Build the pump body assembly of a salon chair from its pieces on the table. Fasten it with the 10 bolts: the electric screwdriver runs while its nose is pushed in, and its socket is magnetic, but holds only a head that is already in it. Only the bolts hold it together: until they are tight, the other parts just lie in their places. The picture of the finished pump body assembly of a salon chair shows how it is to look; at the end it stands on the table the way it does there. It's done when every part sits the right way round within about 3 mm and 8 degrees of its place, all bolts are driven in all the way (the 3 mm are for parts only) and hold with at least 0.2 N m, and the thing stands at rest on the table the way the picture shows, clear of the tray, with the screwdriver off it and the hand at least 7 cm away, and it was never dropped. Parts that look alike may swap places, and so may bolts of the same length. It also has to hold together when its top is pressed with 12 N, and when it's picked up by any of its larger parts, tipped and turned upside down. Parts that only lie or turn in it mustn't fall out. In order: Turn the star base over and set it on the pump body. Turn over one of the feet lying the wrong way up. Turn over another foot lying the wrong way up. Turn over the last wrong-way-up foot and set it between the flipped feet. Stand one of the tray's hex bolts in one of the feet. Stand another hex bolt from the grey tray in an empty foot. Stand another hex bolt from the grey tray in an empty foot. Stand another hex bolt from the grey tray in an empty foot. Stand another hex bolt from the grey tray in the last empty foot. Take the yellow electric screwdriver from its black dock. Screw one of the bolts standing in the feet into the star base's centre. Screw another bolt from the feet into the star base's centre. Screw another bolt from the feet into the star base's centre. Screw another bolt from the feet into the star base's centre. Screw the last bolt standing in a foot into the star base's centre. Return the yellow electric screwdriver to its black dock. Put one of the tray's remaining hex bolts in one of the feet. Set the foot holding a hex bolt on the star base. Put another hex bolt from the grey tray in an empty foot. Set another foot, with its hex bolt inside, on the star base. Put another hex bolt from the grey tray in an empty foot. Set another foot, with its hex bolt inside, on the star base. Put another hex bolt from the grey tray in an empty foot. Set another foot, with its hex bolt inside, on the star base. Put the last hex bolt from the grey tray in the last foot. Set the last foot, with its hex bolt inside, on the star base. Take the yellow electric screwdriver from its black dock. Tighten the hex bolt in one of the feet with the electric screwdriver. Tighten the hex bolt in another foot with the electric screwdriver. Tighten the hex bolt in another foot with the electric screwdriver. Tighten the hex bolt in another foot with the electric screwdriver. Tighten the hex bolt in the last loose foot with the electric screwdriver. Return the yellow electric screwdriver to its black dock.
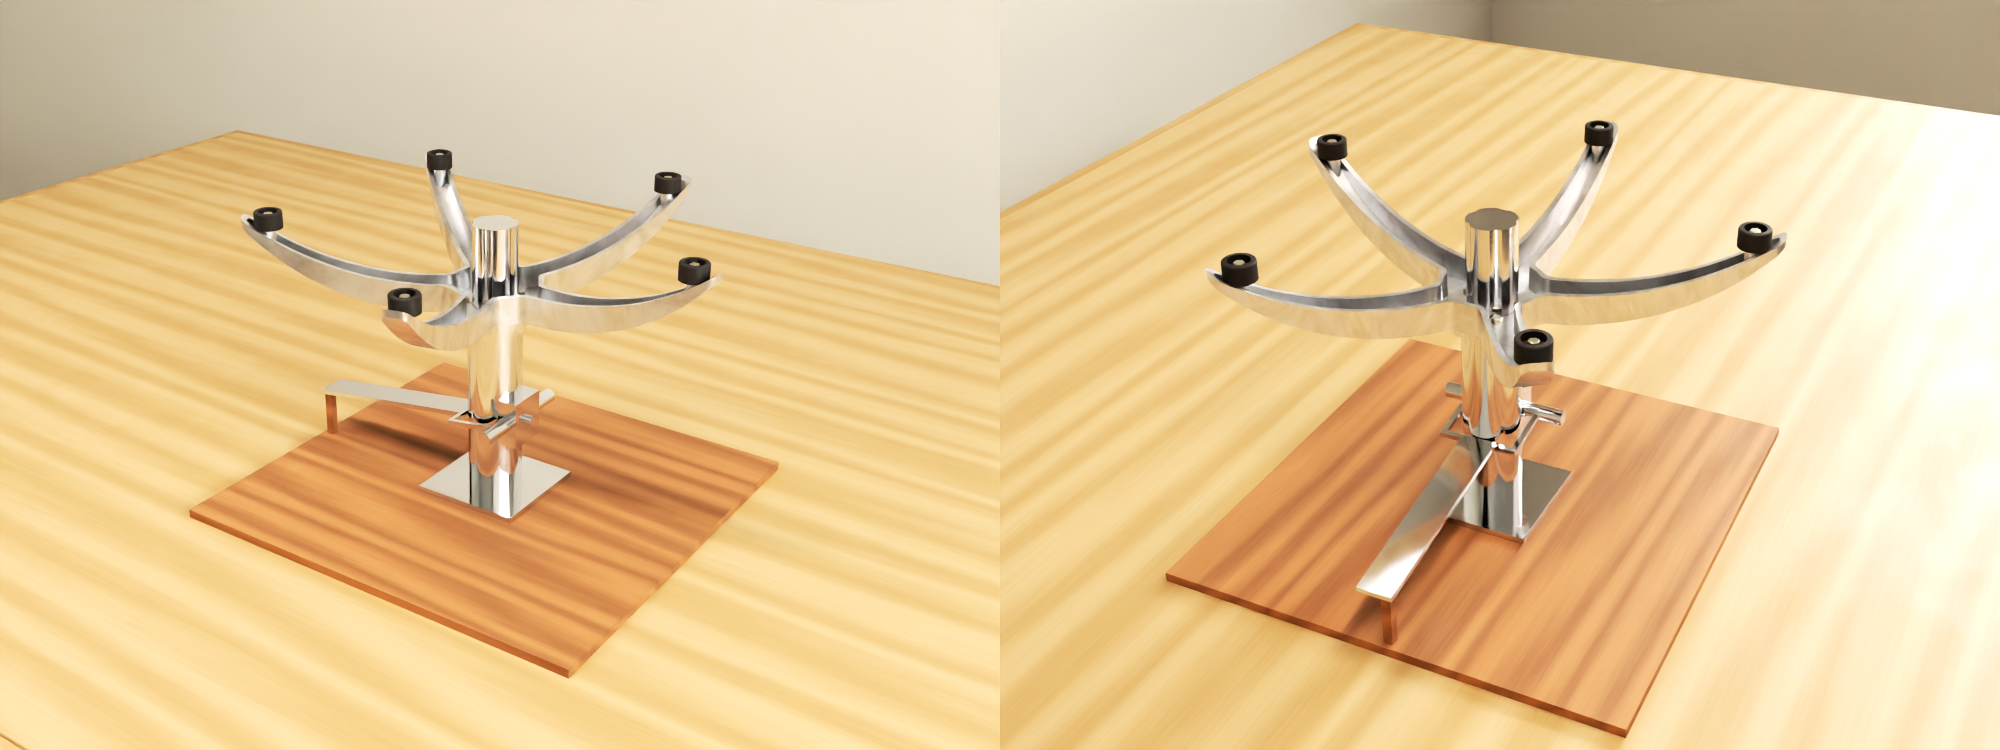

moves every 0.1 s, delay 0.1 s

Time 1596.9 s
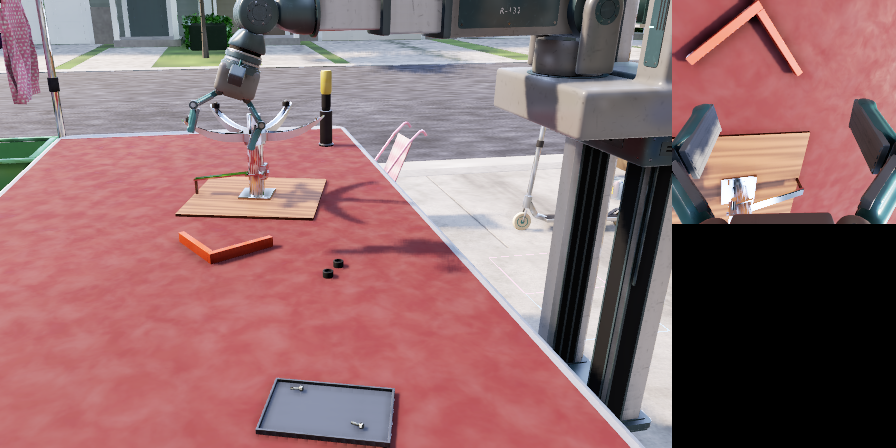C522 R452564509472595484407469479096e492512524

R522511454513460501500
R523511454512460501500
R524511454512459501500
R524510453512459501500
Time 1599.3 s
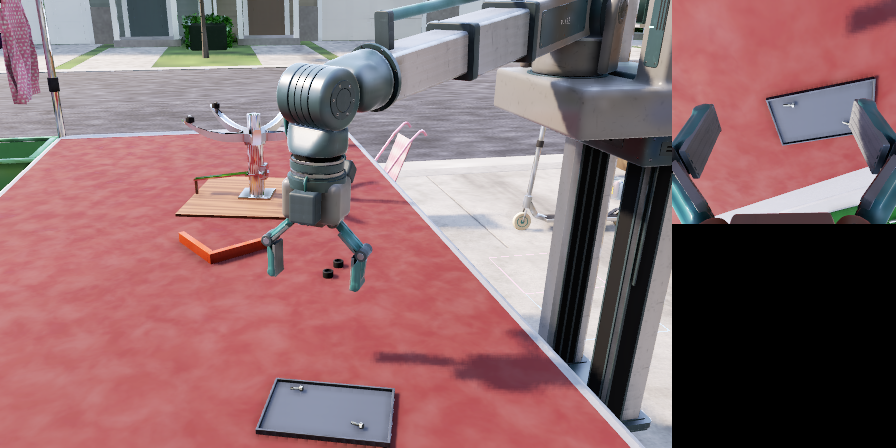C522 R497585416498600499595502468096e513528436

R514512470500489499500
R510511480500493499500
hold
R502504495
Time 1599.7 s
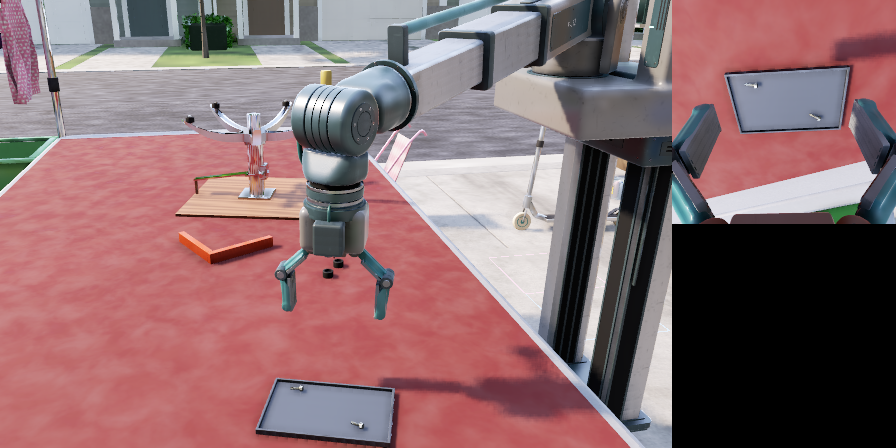C522 R502589405500600500598501482096e516531425

R501501498
hold
hold
hold
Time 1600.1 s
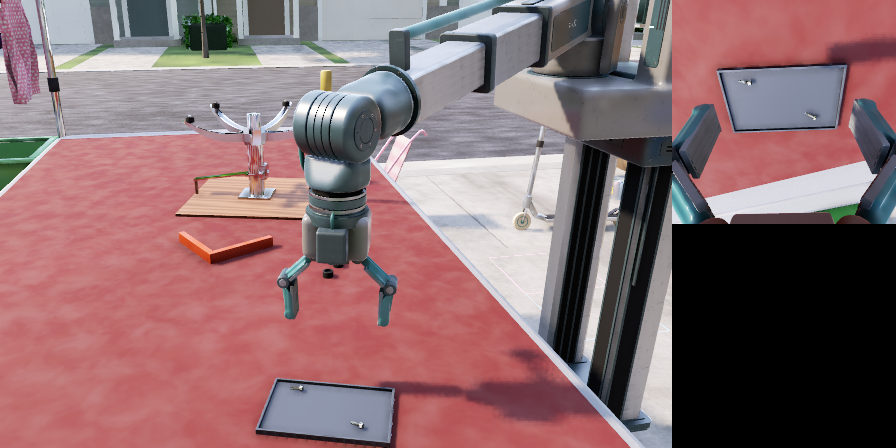C522 R503590404500600500599500483096e516532424

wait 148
R500500499500502500460
R501498495500507500460
R502498490500515500460
R503501486500526500460
R504505484500535500460
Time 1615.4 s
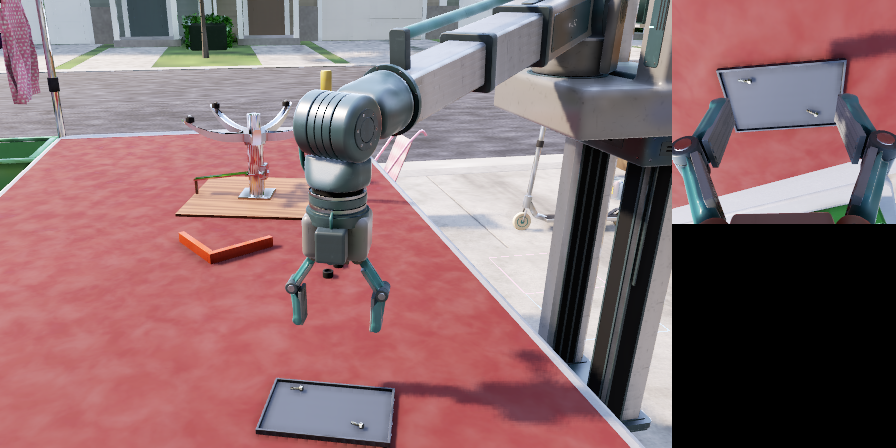C522 R503590402500600500597500474062e517532422

R504508485500541500462
R503509487500543500500
R503510489500544500500
R502510489500544500500
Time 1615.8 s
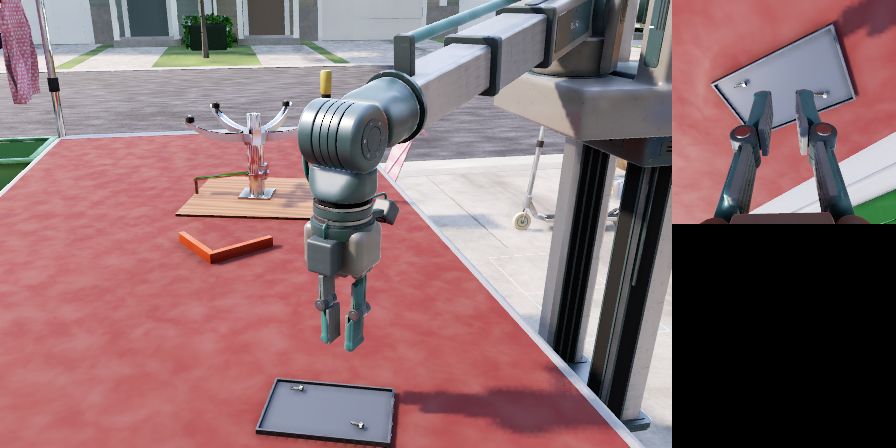C522 R504591398500600500580500441016e518533418

R503510489500544500500
R503510489500543500500
R503510490500543500500
R503509490500544500500
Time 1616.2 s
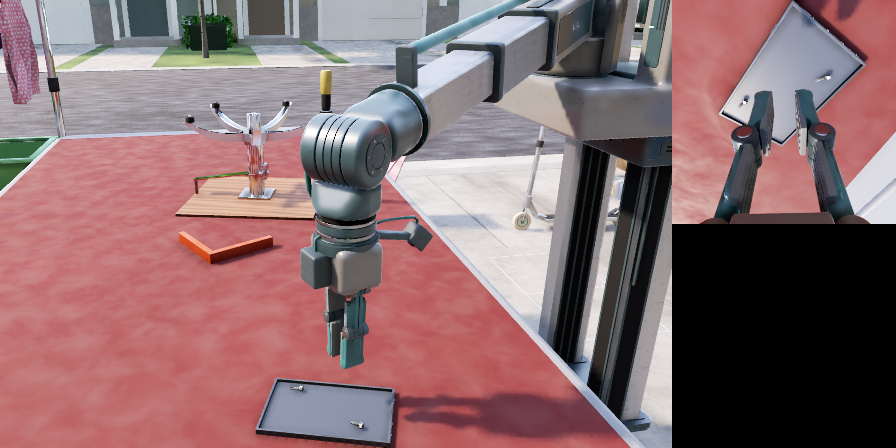C522 R505595394500600500538500408017e518537414

R503509490500544500500
R503510489500544500500
R503511489500544500500
R503513488500543500500
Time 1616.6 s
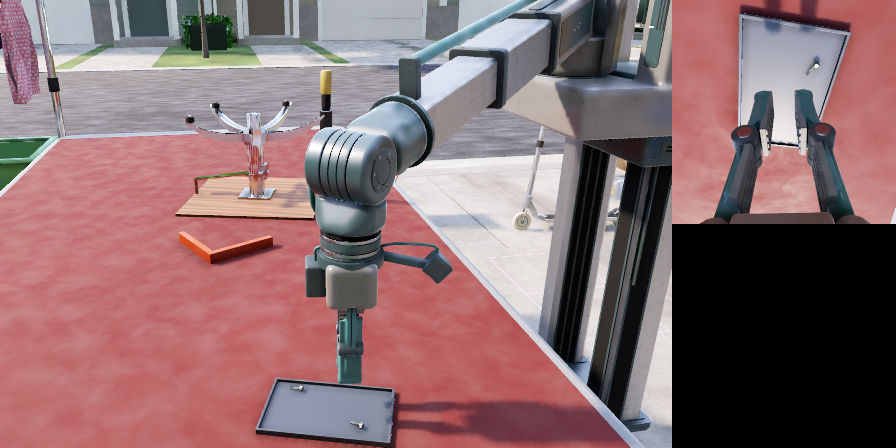C522 R506598391500600500491500400017e519540411

R503516488500543500500
R502518489500539500500
R502519492500529500500
R501517495500518500500
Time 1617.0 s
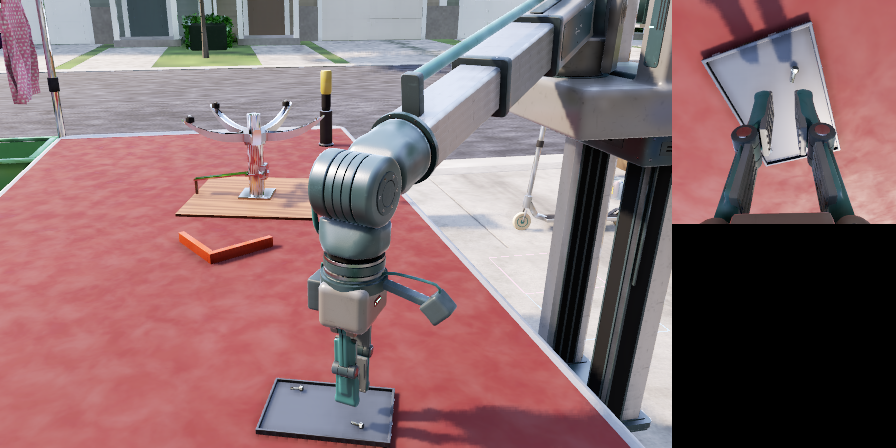C522 R506602387500600500452500412017e520543408

R501512497500509500500
hold
hold
hold
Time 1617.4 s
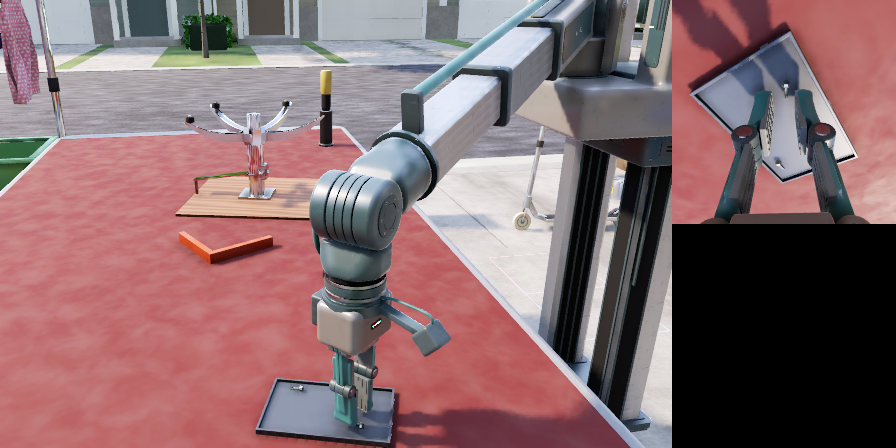C522 R507607386500600500439500421017e520547407

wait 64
R500500500500502500493
R501501500500512501500
R501502499500520501500
R502504499500519500500
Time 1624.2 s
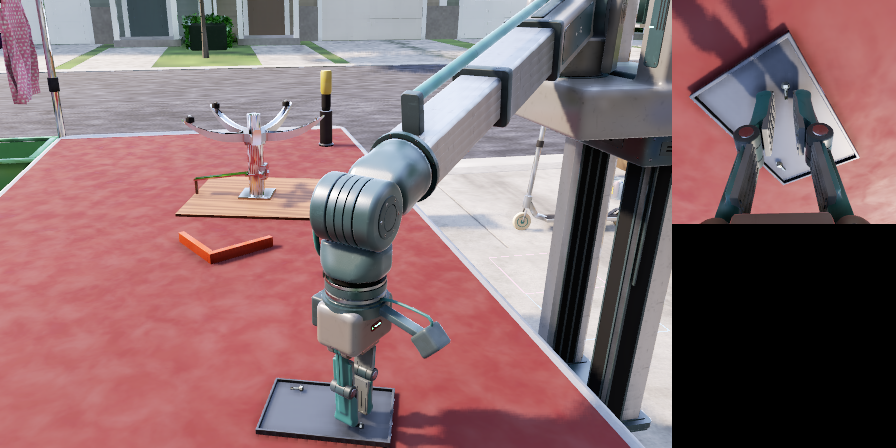C522 R507607386500600500436500423009e520547407

R501505499500512500500
R501506499
R500506499
R500505500
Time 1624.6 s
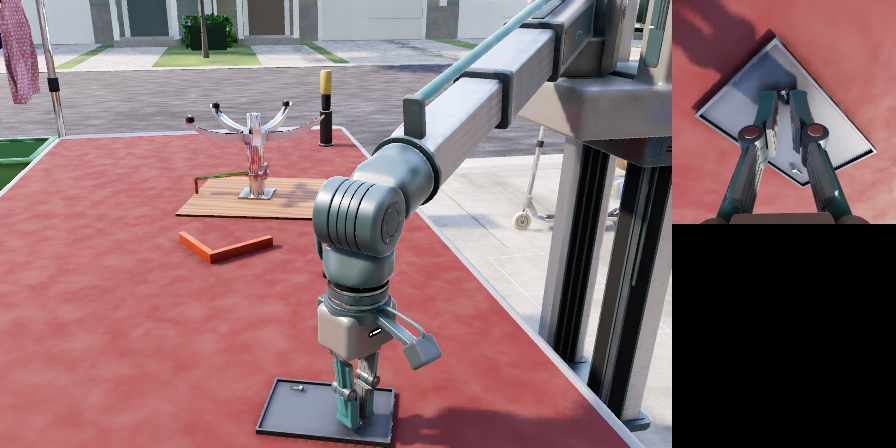C522 R507608386500600500424500435009e520548406

R500504500500500500491
hold
hold
hold
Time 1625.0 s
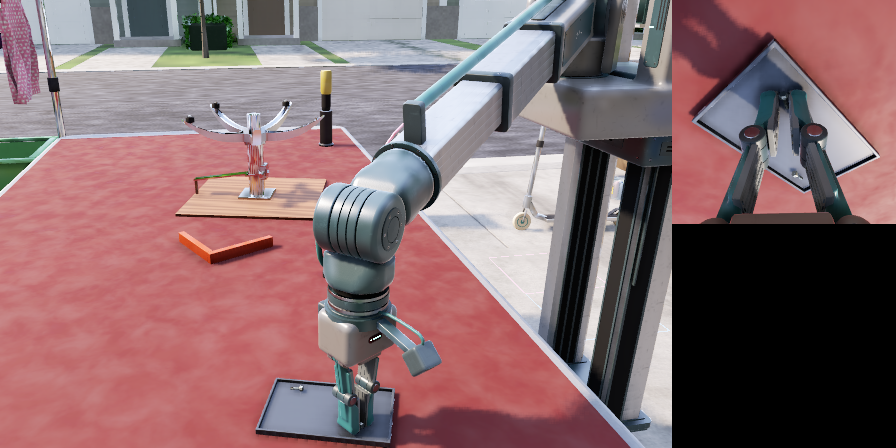C522 R507610386500600500424500435006e520550406

hold
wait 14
R500494504500497500500
R501486510500494500500
R502482522500485500500
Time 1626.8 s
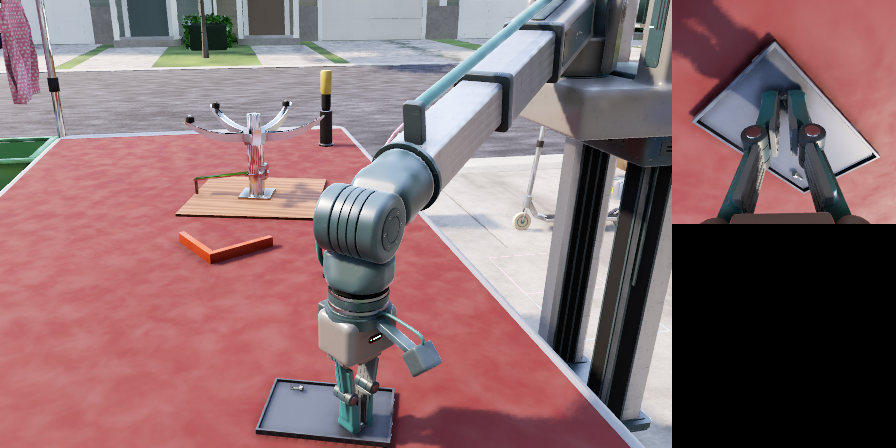C522 R507610386500600500425500434006e520550406

R505484533500475500500
R505489541500466500500
R505492543500460500500
R504495543500457500500
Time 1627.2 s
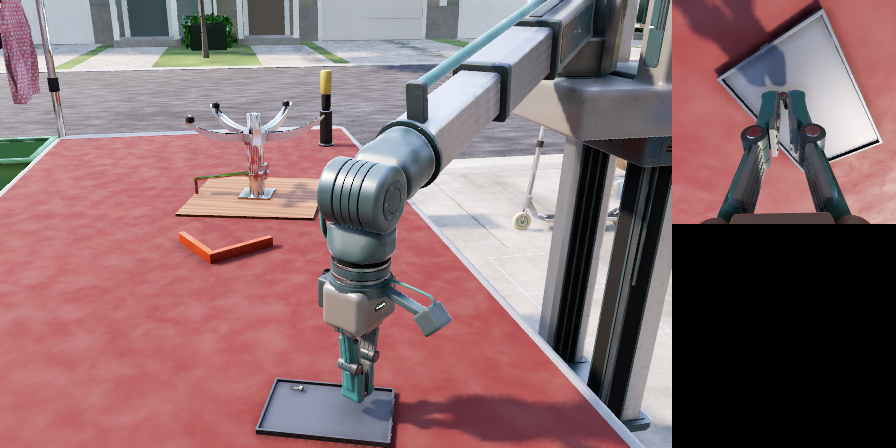C522 R508605394500600500441500419006e522545415

R503497541501456500500
R503498538501455500500
R503498536501455500500
R503498535500454500500
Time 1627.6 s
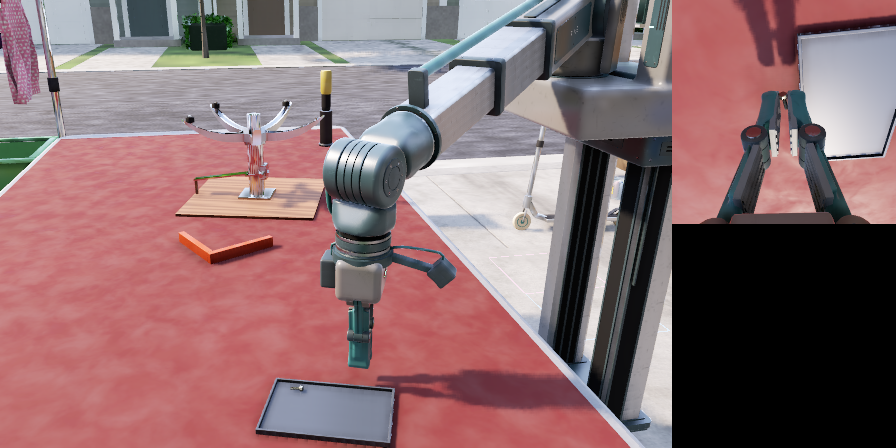C522 R509603407500600500485500401006e524543428

R502498535500454500500
R502499533500454500500
R502499533500454500500
R502500532501454500500
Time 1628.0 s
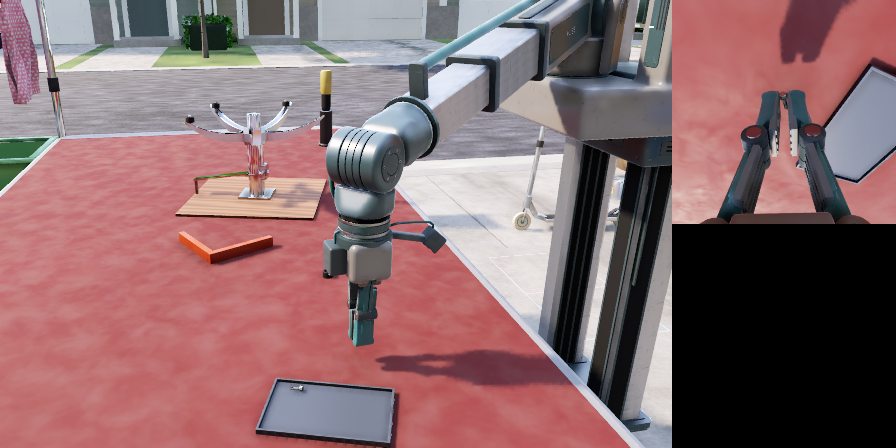C522 R510603419500600500534500406006e525543439

R503500532501454500500
R503500531500454500500
R503500531500454500500
R503499531500453500500
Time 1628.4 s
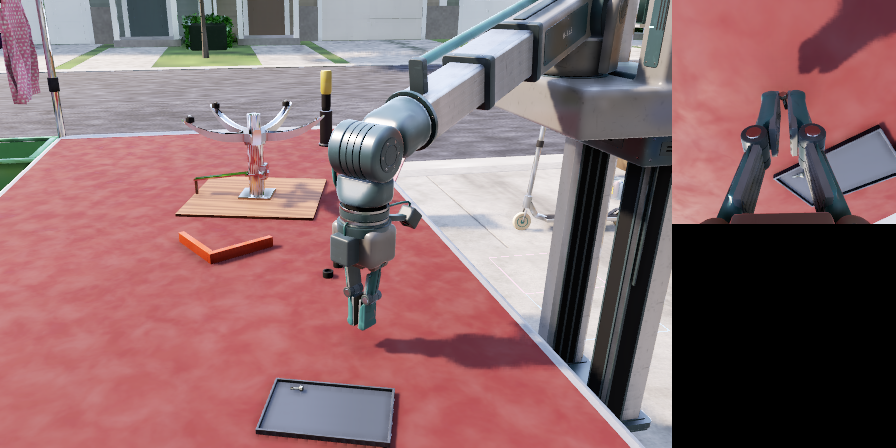C522 R511603429500600500576500435006e526542448

R504499531500453500500
R504499531500453500500
R503500531500454500500
R502502532500454500500
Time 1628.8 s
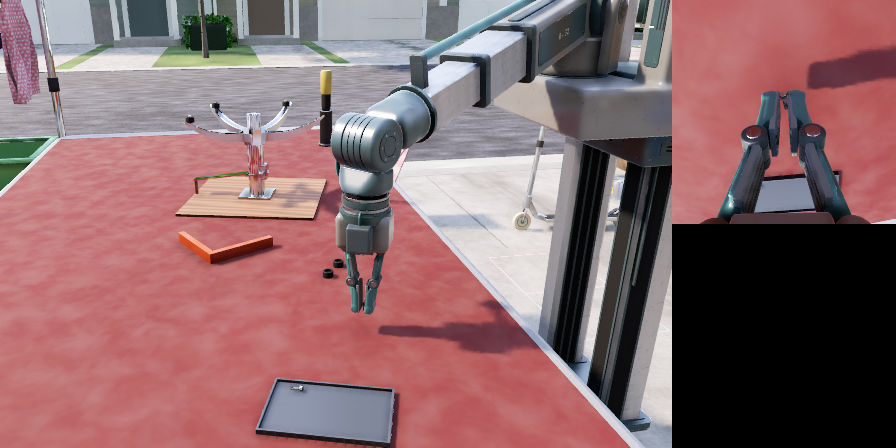C522 R512602439500600499598500480006e527542458

R502503532501454500500
R503504533501454500500
R503503534501454500500
R504503537500455500500
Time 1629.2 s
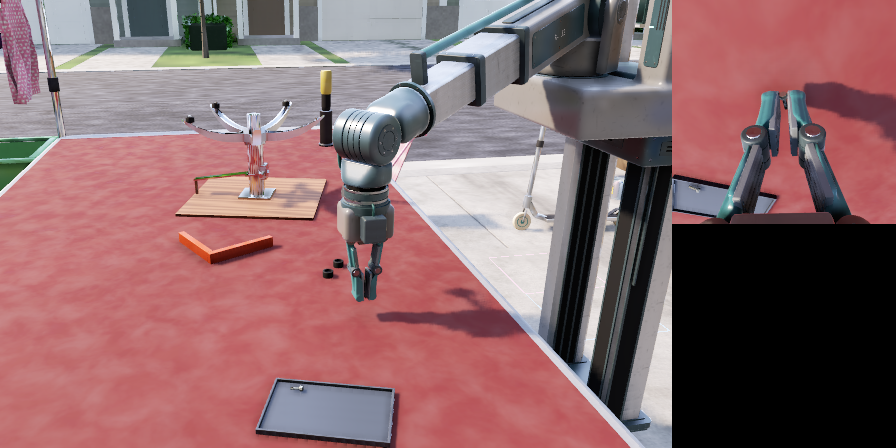C522 R512603449500600500595500530006e528542467

R504503538500455500500
R505504540500457500500
R505506541500459500500
R505508539500464500500
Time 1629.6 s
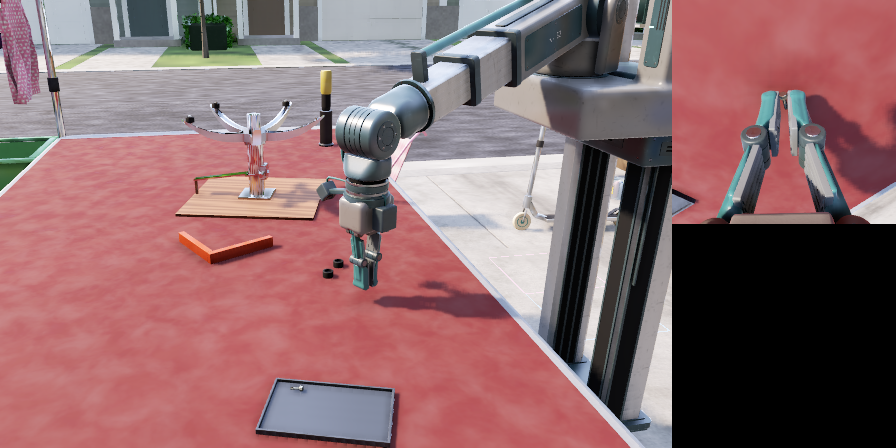C522 R513604463500600500566500575006e530543481

R505509537500470500500
R504511528500479500500
R503513519500487500500
R501511510
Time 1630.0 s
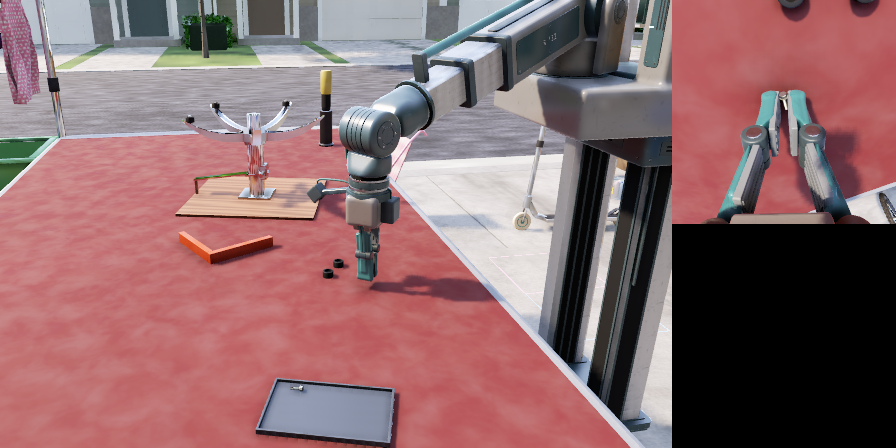C522 R515607473500600499540501591006e532545489

R500507504501497500500
hold
hold
hold
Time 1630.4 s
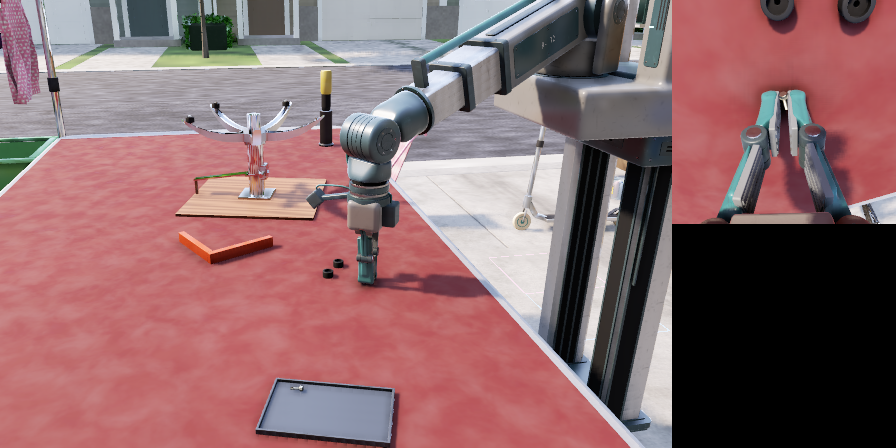C522 R515610476500600500535500594006e532547491

hold
R500500500499500500500
hold
hold
hold
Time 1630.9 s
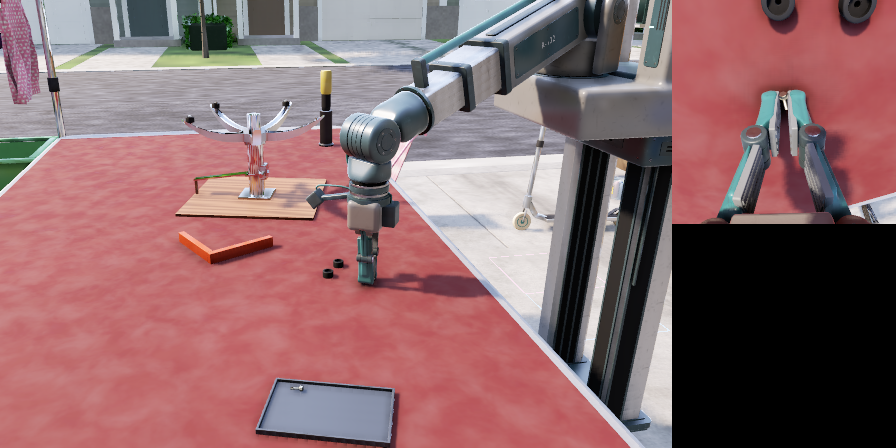C522 R515610476500600500535500594006e532547491

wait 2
R500502500
hold
R499503500
hold
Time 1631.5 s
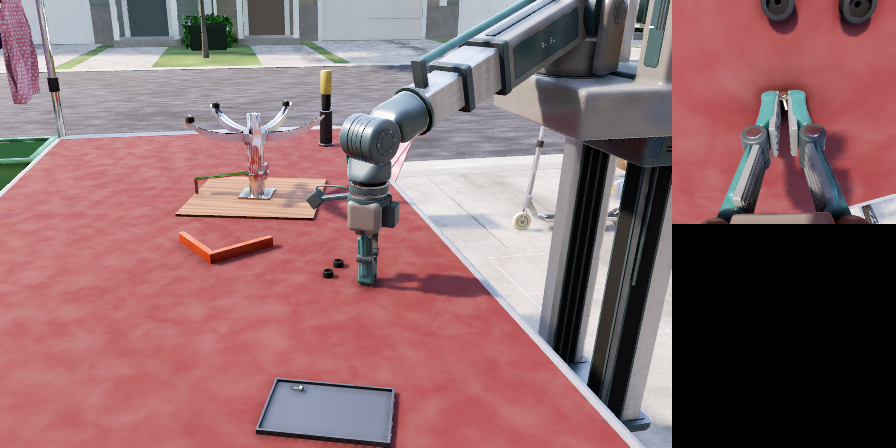C522 R515610476500600499535501594006e532547491

R499502500
R499502500
R499502500
R500500500
hold
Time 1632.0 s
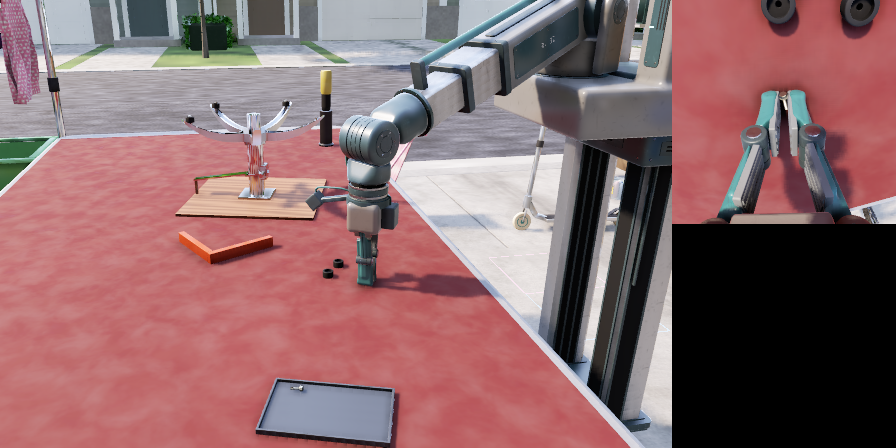C522 R514611476500600499535501594006e532548491

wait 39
R500500500500500500514
R499500500500500500506
hold
hold
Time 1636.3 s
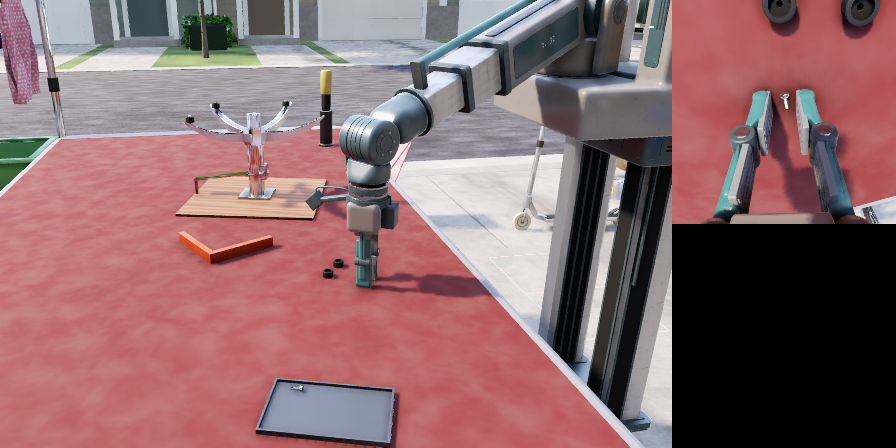C522 R514610476500600499535501594020e532548491

hold
hold
hold
R497499501
R492497503
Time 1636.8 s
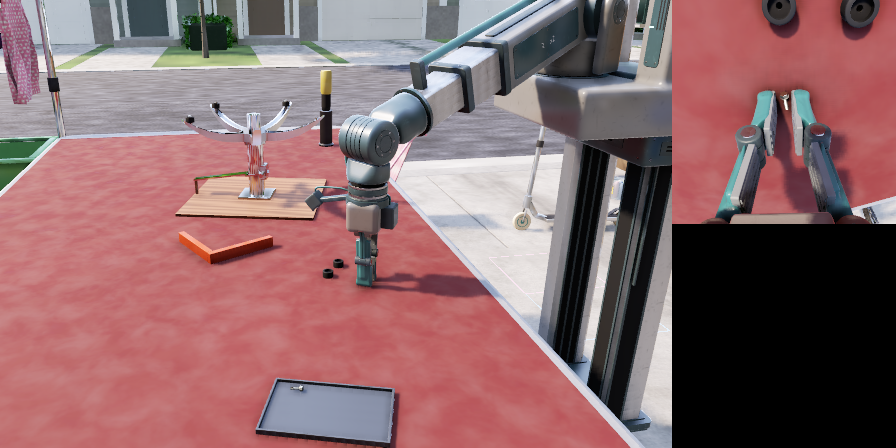C522 R514610476500600499535501594012e532548491

R488496504500500499500
R486496505
R489497504500500498500
R493498503
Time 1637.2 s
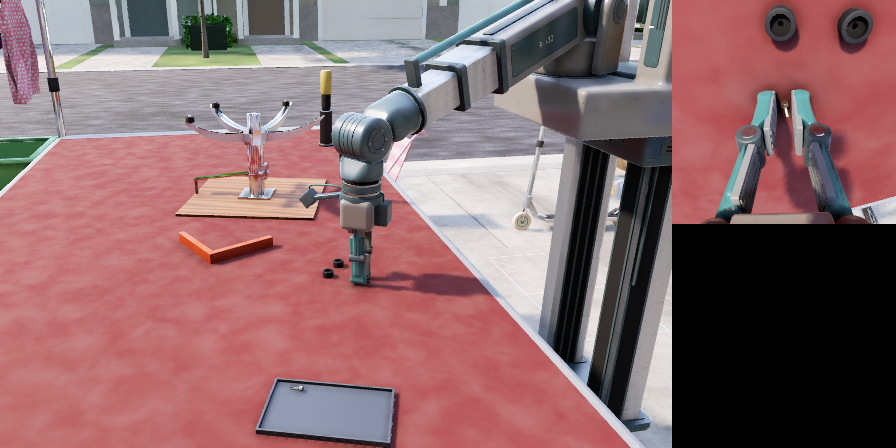C522 R511609477501600499535500594012e529547492

hold
hold
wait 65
R500501499500498500500
R501501499499491501500
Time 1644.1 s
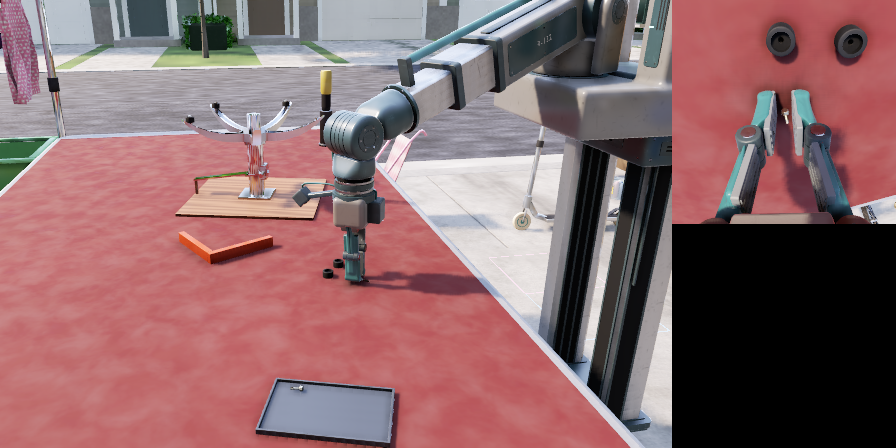C522 R509609477502600499535500594012e527547492

R501503498499487501500
R501504499499488501500
R501505499
hold
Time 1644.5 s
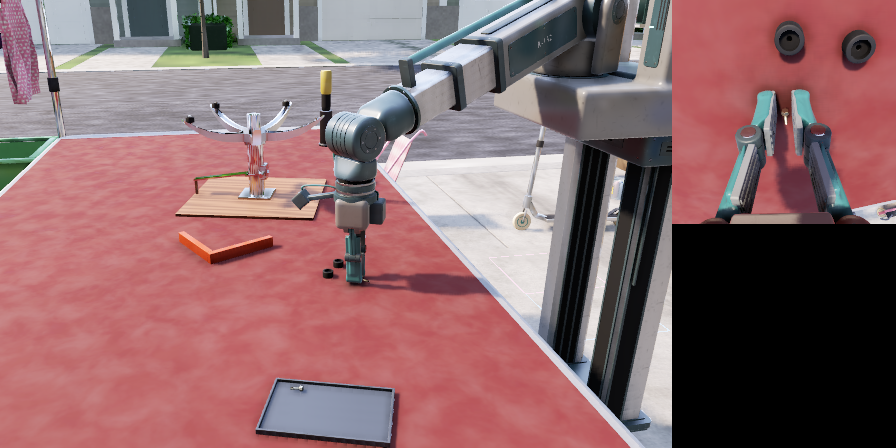C522 R510610477501600499524501597012e527548492

R500503500
hold
R500502500500500500488
hold
hold
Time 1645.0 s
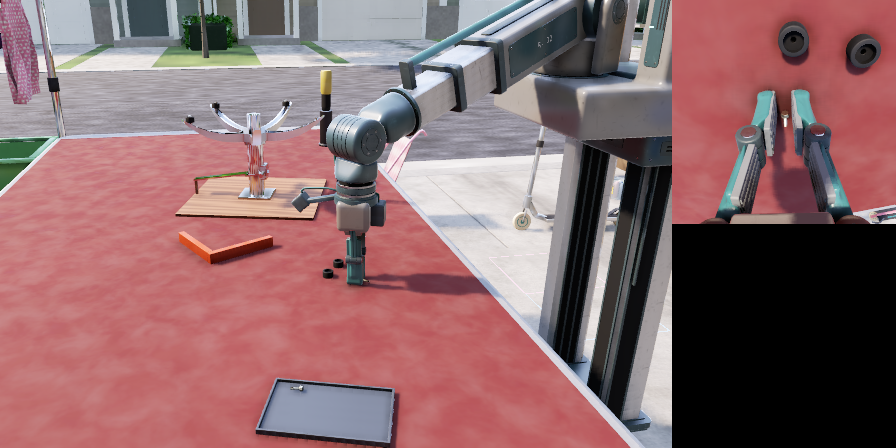C522 R510610477501600499523501597012e527548492

hold
hold
hold
hold
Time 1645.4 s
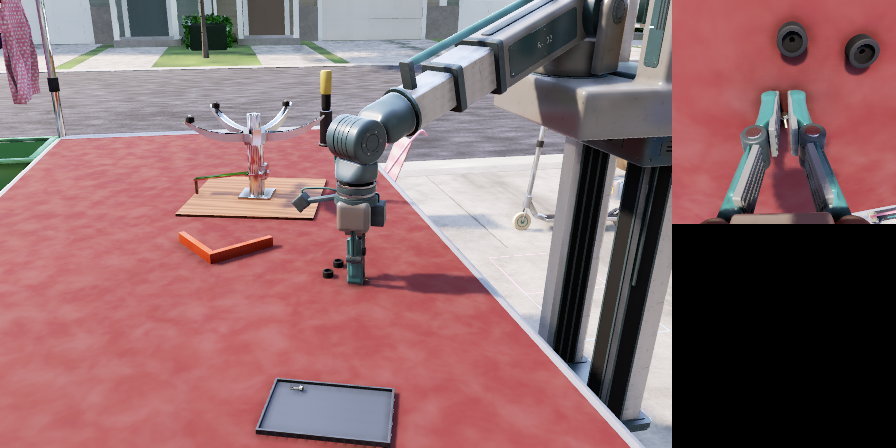C522 R510610477501600499523501597006e528548492

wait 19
R499500499501500500500
R498494500504501504500
R497487501508502509500
R497484502514504517500
R496484503519506525500
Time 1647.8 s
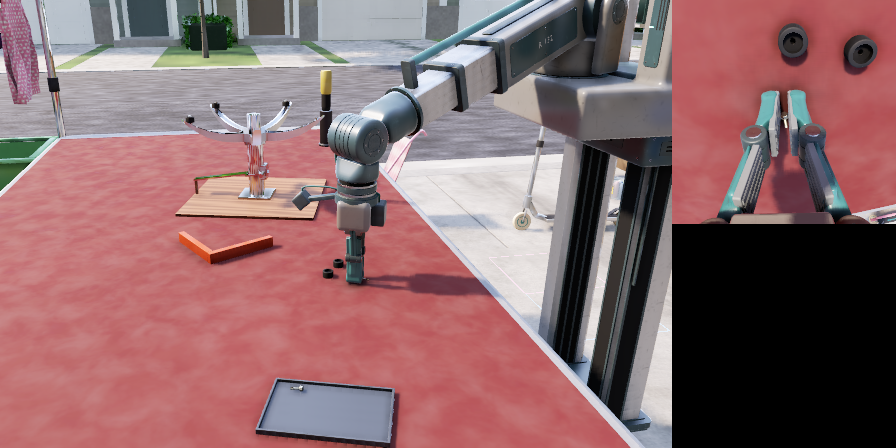C522 R509608477496600504524497597006e531546489

R496487502522506531500
R495488502521506535500
R494489502519504537500
R494489502516503539500
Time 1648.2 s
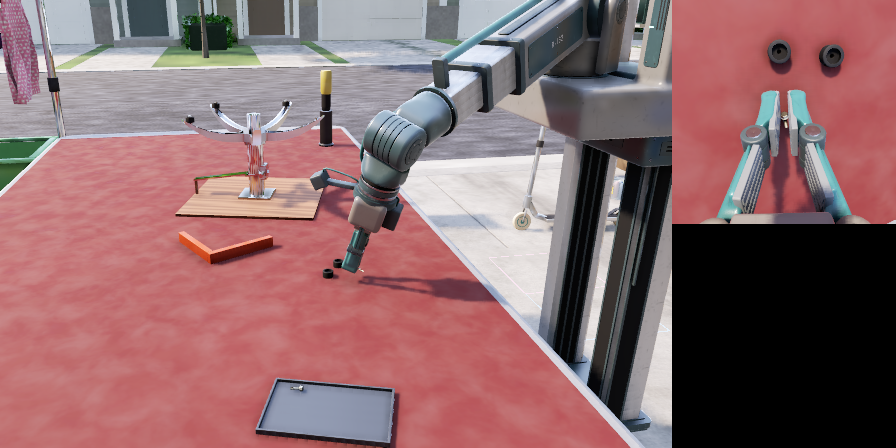C522 R509604478465590526533486593006e545548479

R493489502513500540500
R493490502510498541500
R492492502508496541500
R491495502506494540500
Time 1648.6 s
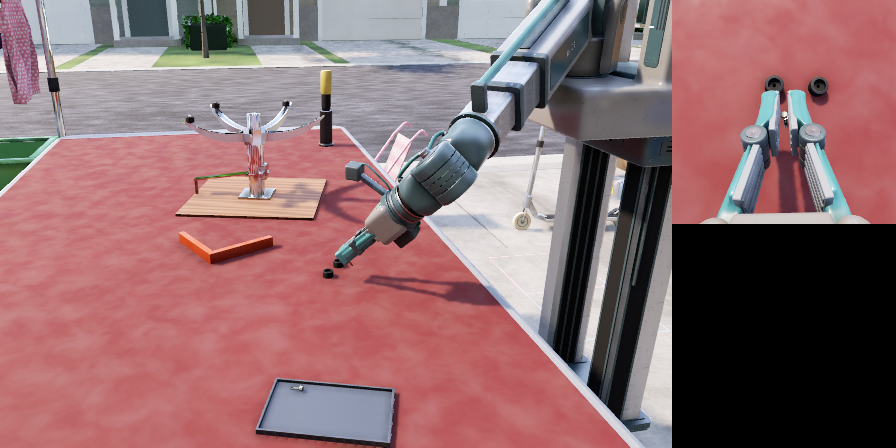C522 R507602478432562538540489591006e559559476

R489500502504492537500
R488505503502492531500
R488509503501493521500
R489512503
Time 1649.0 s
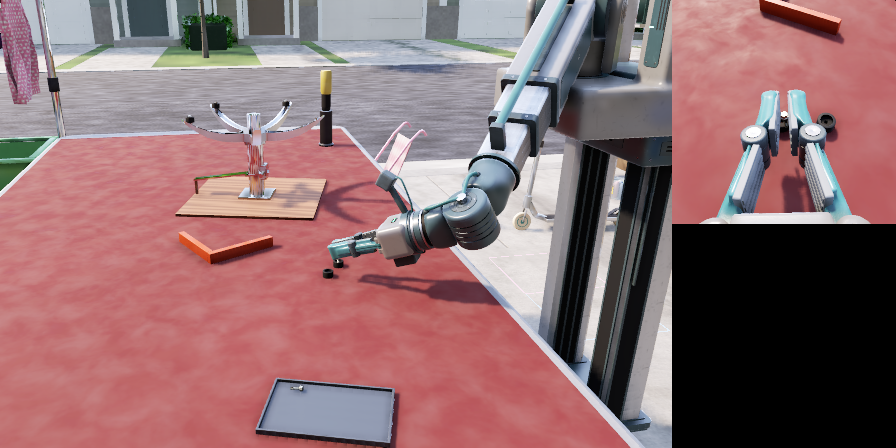C522 R504602479412533534536499593006e564572478

hold
hold
R499502501
hold
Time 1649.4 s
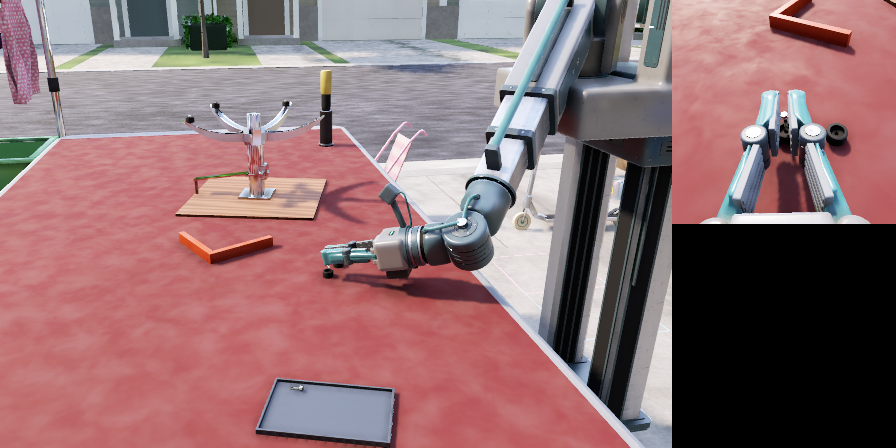C522 R502605480408524531532502595006e564579480

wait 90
R500501500497501501500
R500502500495501502500
R501504500493501502500
R501504501494500502500
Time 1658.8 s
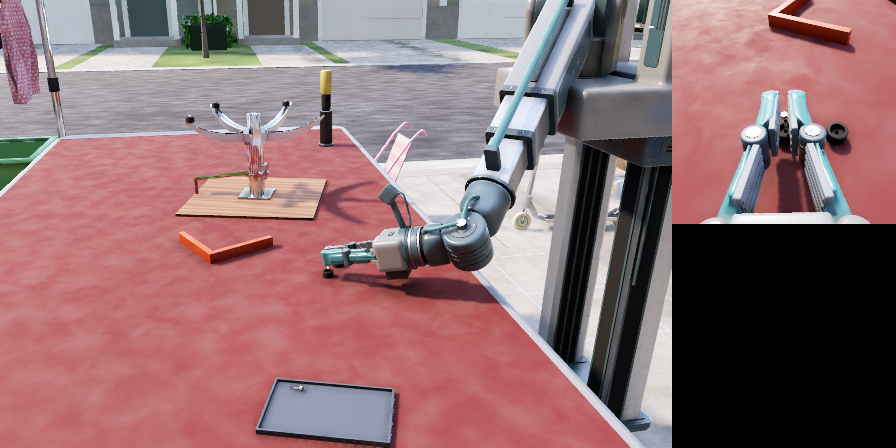C522 R502605480408524531533505594006e564579480

R501504501
R500502501498500501500
hold
hold
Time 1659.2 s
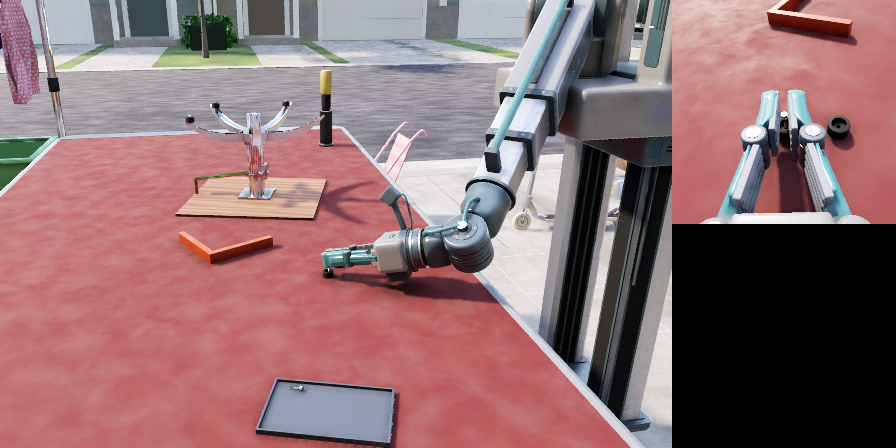C522 R502607480408524530533510594006e564580481

R500500500
hold
hold
hold
hold
hold
hold
hold
hold
hold
hold
hold
hold
hold
hold
hold
hold
hold
hold
hold
hold
hold
hold
hold
hold
hold
hold
hold
hold
hold
hold
hold
hold
hold
hold
hold
hold
hold
hold
hold
hold
hold
hold
hold
hold
hold
hold
hold
hold
hold
R501500500
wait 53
R500501500
R499502499
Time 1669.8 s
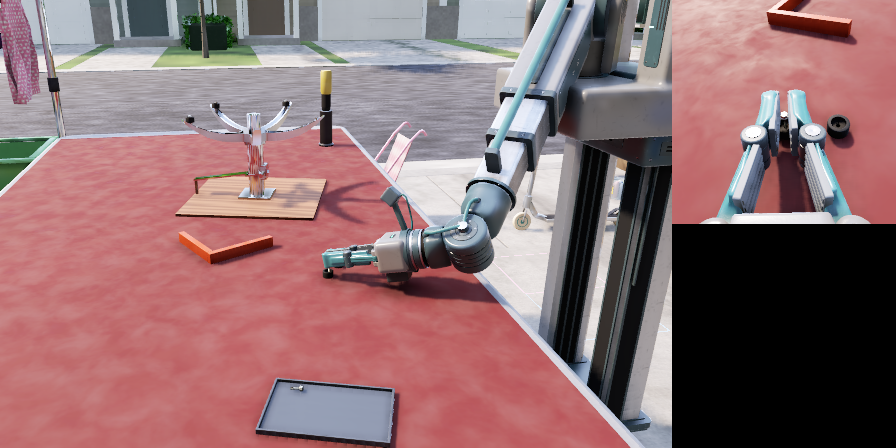C522 R502607480408524530533510594006e564580481

hold
R498502499
R498502500
hold
